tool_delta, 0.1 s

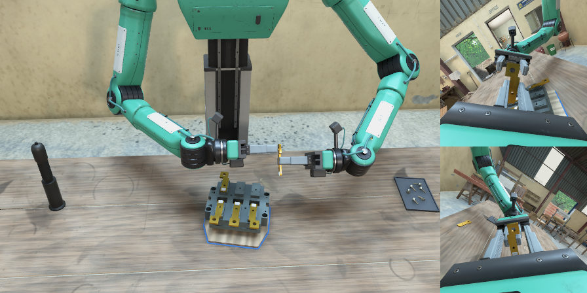R 136 647 860, 100 0 5, 4 -65 -76, 42. L 168 677 847, -100 -1 -3, -3 65 76, 17. Camera 864, 0 60 80, 100 0 0

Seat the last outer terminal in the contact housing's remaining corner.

R500498513 L500500500500500500483
